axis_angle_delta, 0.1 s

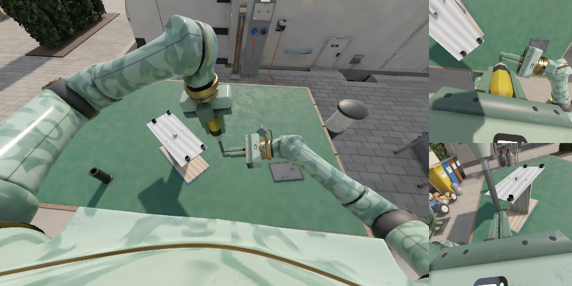R 368 -11 223, 0 94 -33, 100 1 0, 2. L 367 28 361, 1 -21 -98, 1 -98 21, 33. Base. Head 5 57. Camera 112 7 678, 54 5 -84, 9 -100 0

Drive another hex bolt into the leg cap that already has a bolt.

right position: 0.0 0.0 0.2; rotation: 0.98 -0.20 0.06 0.3; gripper: 0.0
left position: 0.1 0.0 -0.3; rotation: 0.71 -0.55 0.44 0.1; gripper: 0.0
base: 0.0 0.0 0.0
